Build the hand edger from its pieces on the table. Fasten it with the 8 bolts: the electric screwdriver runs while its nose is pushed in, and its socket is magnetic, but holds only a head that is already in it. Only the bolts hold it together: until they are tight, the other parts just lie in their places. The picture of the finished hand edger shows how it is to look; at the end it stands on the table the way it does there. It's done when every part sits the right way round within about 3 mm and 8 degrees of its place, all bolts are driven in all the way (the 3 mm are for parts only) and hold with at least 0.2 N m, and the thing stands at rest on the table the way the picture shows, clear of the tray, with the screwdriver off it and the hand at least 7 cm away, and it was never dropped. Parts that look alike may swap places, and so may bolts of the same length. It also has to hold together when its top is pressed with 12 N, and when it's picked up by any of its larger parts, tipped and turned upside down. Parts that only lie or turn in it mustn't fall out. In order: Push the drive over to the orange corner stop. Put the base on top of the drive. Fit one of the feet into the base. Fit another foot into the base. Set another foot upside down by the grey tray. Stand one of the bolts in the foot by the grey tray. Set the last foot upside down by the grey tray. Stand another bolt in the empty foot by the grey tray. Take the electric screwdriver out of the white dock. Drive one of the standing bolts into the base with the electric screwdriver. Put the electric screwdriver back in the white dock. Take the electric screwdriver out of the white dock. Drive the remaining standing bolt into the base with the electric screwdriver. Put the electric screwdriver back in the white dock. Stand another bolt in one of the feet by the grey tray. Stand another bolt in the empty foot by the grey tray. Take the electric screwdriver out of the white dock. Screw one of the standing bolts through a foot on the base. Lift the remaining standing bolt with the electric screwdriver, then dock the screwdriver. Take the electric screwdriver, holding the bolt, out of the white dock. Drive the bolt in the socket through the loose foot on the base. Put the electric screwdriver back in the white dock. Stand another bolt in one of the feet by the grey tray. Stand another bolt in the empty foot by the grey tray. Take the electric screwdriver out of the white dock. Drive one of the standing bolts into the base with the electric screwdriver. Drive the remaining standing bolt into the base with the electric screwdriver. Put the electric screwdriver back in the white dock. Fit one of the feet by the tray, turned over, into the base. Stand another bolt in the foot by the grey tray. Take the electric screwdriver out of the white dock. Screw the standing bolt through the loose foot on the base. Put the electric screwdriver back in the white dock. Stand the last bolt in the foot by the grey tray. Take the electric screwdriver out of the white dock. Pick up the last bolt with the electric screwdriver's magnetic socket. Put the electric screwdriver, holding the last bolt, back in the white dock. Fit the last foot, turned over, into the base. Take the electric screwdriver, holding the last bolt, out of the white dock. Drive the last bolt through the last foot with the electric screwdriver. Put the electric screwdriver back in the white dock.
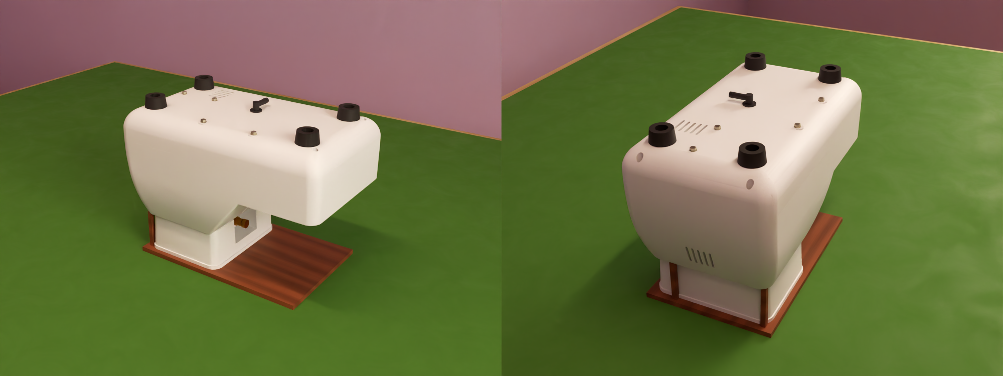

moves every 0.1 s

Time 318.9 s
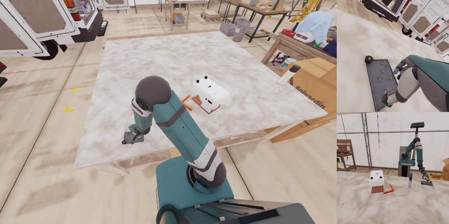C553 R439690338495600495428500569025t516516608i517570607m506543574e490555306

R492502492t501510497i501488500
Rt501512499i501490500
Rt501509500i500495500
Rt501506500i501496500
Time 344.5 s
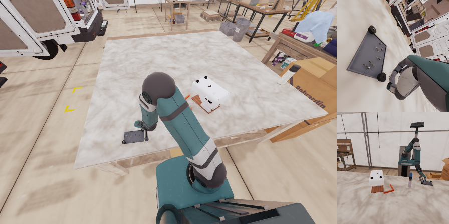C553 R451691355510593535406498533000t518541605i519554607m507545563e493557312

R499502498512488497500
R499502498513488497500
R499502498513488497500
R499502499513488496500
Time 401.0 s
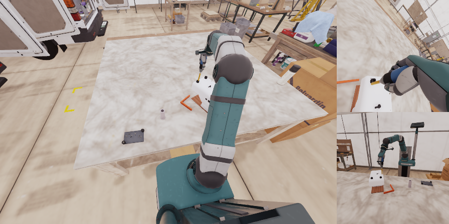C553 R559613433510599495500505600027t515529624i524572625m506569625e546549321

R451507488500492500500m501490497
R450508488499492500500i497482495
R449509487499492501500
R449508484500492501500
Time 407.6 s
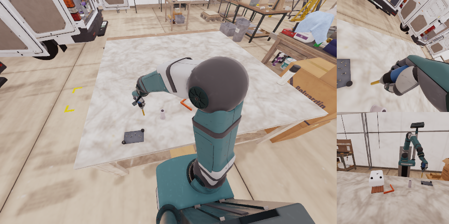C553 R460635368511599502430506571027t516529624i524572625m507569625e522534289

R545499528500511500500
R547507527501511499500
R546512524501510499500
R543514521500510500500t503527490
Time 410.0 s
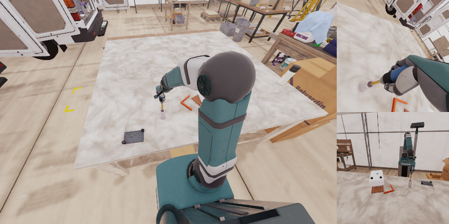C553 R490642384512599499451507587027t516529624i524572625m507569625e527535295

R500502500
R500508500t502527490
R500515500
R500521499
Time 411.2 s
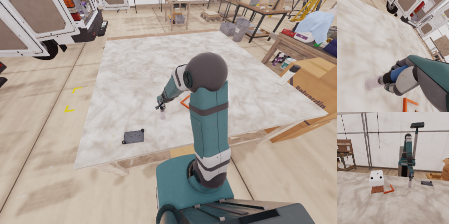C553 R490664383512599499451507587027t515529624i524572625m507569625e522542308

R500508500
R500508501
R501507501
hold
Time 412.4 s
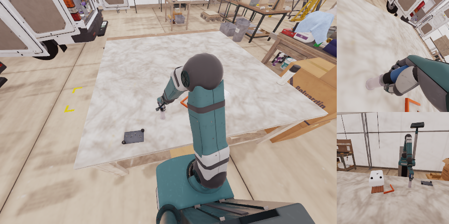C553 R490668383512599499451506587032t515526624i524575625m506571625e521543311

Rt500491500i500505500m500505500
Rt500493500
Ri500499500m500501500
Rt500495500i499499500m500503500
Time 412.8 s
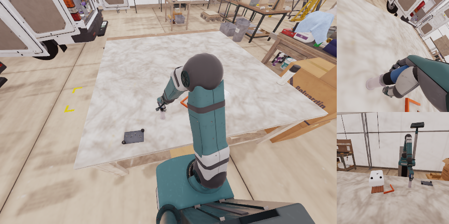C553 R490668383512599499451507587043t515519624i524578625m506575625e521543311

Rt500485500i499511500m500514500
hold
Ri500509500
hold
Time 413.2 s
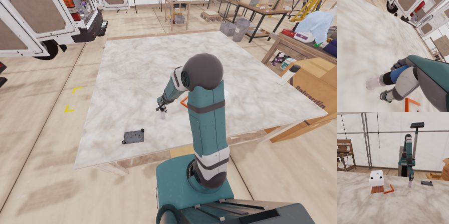C553 R490668383512599499451507587069t515505624i524589625m506589625e521543311

hold
hold
R500492500
R500481500
R500469500
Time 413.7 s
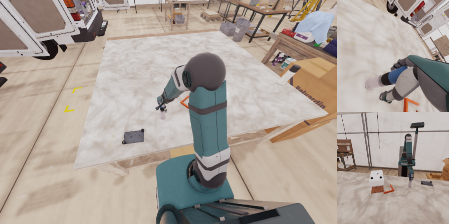C553 R490664383512599499451506587070t515504624i524589625m506589625e522542308

R500460500
R500456500
R500456500
R500465500
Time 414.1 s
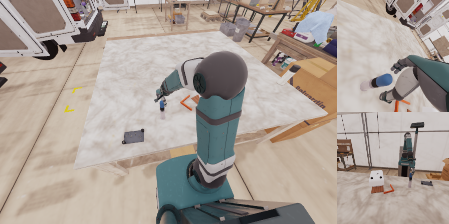C553 R490646383512599500451506587070t515504624i524589625m506589625e526536297

R501477500
R501488501
hold
hold
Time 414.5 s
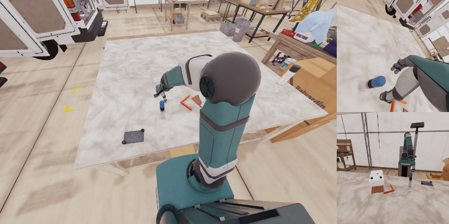C553 R490639383512599499451506587070t515504624i524589625m506589625e527535293

hold
hold
hold
R500499499500502502500
R501498498500505503500
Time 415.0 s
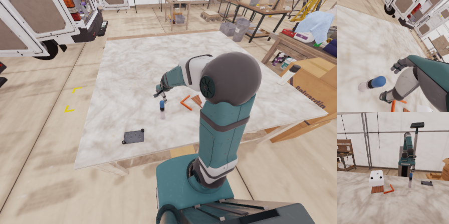C553 R490639383510599499453506588070t515504624i524589625m506589625e528535293

R501498497499508505500
R501498497499509506500
R500498498499508505500
R500498498499505504500
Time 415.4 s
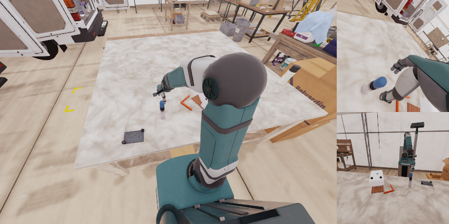C553 R490638382502600497463504593070t515504624i524589625m506589625e528534291

hold
R500500500
R500500500500500500500
hold
R500500500
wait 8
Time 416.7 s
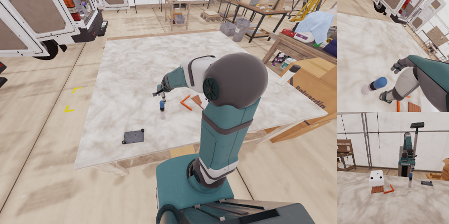C553 R490638382502600497464504593070t515504624i524589625m506589625e529534291

R500504501500499499500
R499513503499497498500
R498522504498496497500
R498529504499496497500
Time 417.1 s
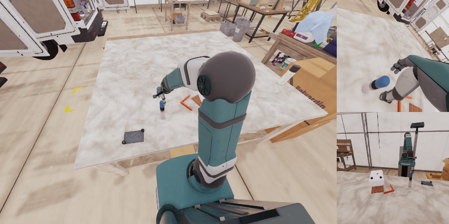C553 R489645383505600495460507591070t515504624i524589625m506589625e527535295

R499532502
R501534499500499499500
R501533498t500501500i500499500m500499500
R500530500
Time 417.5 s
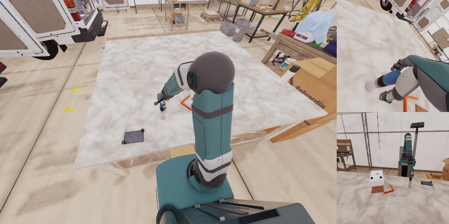C553 R489660383507600495459507591069t515505624i524589625m506589625e523540304

R499524501t500506500i500495500m500495500
R499518500m500495500
R499514500t500506500i500495500m500495500
R499512500t500505500i500495500m500495500
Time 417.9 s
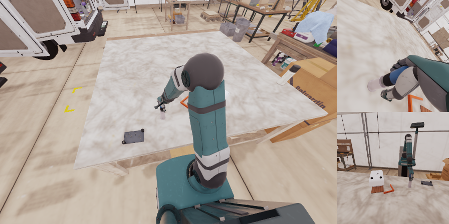C553 R489667383506600495459507591058t515511624i524583625m506583625e521543310

R499509501500500500500t500504500i500495500m500495500
Rt500504500i500495500m500495500
Rt500506500i500497500
R501502499t501515498i500493499m500493498
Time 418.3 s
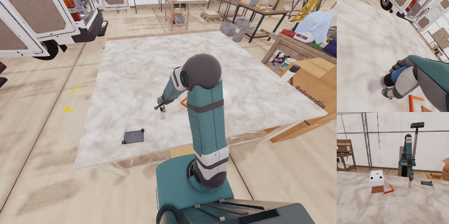C553 R489669384506600495459507591046t515517624i524578625m506578625e520544312

Rt501521496i499490498m500490497
Rt499503500i500495500m500496500
Rt499494502i501501501m500498502
R500503500t499498501i500501501m500502501
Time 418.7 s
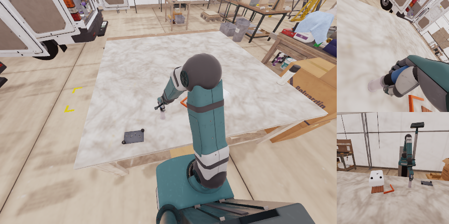C553 R489669383506600495459507591034t515523624i524573625m506572625e520544312

Rt500503500i500499500m500500499
R500504499t500507499i500496499m500498499
R500500500500500500500
hold
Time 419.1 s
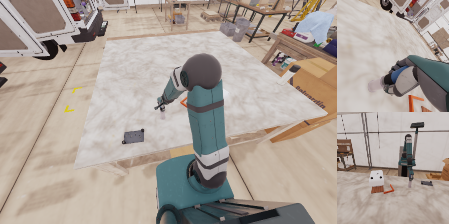C553 R489669384506600495459507591032t515524624i524571625m506571624e520544311

Rm500498500
hold
Rt501505499
R500500500
hold
R500502500t500505499
hold
R500503500
hold
hold
R500503500m500498500
Ri499498500
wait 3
Rt501509498i500497500m500497499
Rt502518495i499492498m500493497
Rt503528491i499487497m500488496
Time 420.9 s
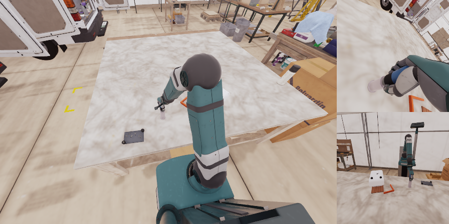C553 R489669384506600496459507591029t515526624i524570625m506569624e520544312

Rt503528491m500488496
Rt503529490i499487497m500488496
hold
Ri498487497
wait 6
R500499500
R500489500
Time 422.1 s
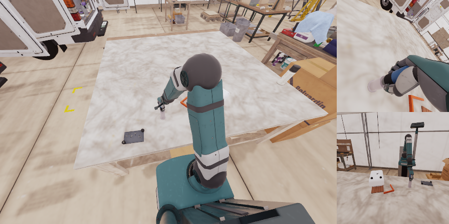C553 R489668383506600495459507591028t516526624i524570625m507569625e520544311

R501476500m499487495
R501463501
R501457501
R501455500
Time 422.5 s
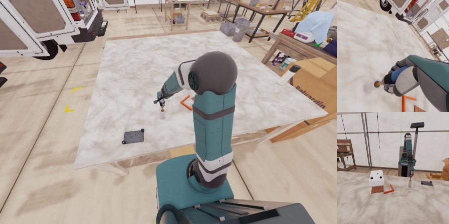C553 R489653384506600496459507591028t516526624i524570625m506569625e524539303

R498456497500499500500
R489459494500497500500
R478465490500495500500
R466473486499492500500
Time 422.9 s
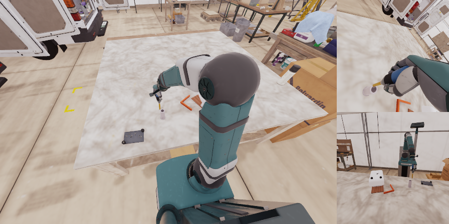C553 R483637380507600496454507588028t516526624i524570625m506569625e527534292

R457481483499490500500
R452487481500489500500
R451494477500489501500
R453502473500489501500
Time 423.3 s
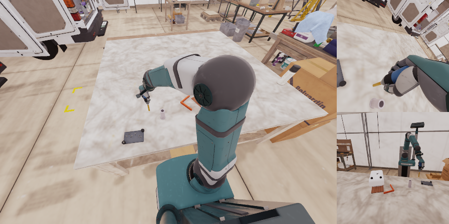C553 R463632372507600497440507580028t516526624i524570625m506569625e524534289

R455509470500489501500
R458514469500489501500
R460518469500489500500t502528490
R461520468500490500500
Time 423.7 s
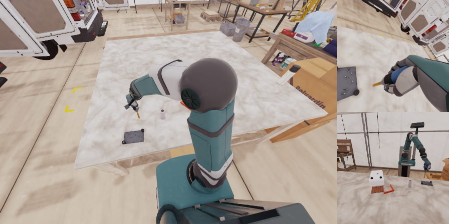C553 R446639360508600498427507569028t515526624i524570625m506569625e517536290

R463522466500490501500
R466521463500490501500
R468520462500490501500
R468519461500490501500
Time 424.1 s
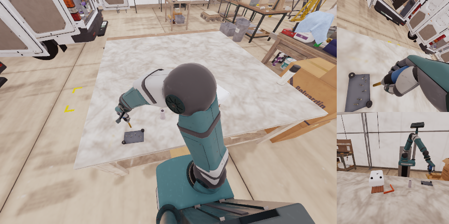C553 R434647347507600499419506558028t515526624i524569625m506569624e510538290

R468519461500490500500
R471518462500490500500
R475515467500492500500
R481511474500494501500
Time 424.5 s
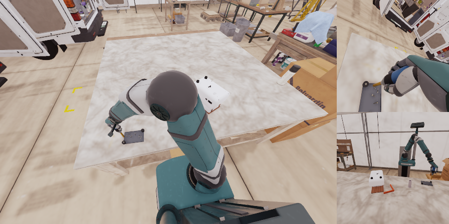C553 R421655332508600500411507545028t515526624i524569625m506569624e502541289

R487506482500496501500
R494502491t503528490
hold
hold
hold
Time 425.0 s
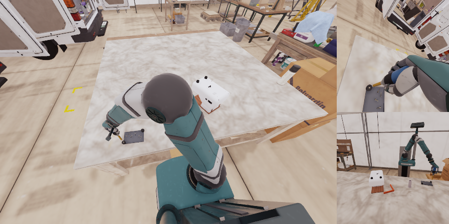C553 R419656328507600500410506543028t515526624i524569625m506569624e499542288

R500499499
hold
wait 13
R500502499
R501507498500499499500
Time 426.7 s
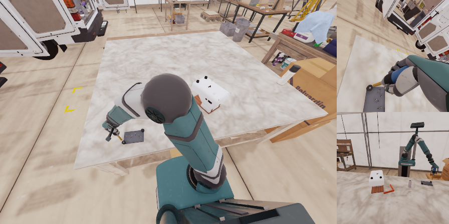C553 R418657328507600500410506543028t515526624i524569625m506569624e499542289

R502510497500498498500
R502510498
R501509499
R501508499500500500500
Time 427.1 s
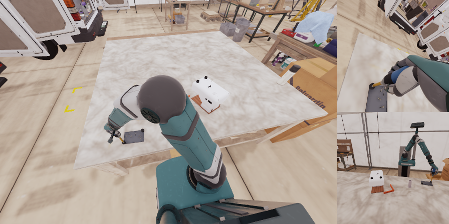C553 R419662327509600500409508541028t515526624i524569625m506569624e497544290

R501506499
hold
hold
hold
Ri498486496
R500499500
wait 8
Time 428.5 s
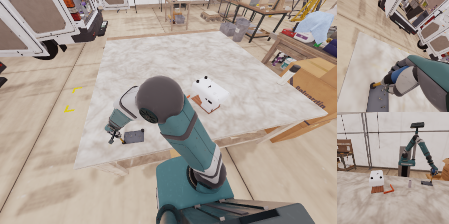C553 R419664327509600500409508541028t515526624i524569625m506569624e496544290

R500501500
R500502501
R500503501
R501503500
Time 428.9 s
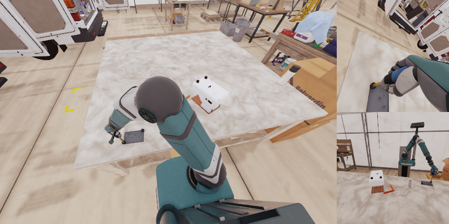C553 R419664327509600500409508541028t515526624i524569625m506569624e495545291

R501504500
hold
R501504500
R501504500
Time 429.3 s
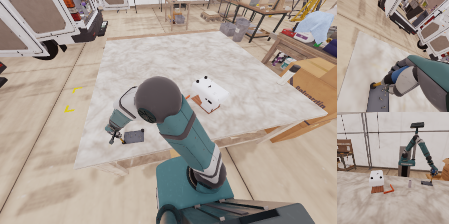C553 R419665327509600500409508542028t515526624i524569625m506569624e495545291

R501504500
R501504500t504528490
R501504500
R501504501
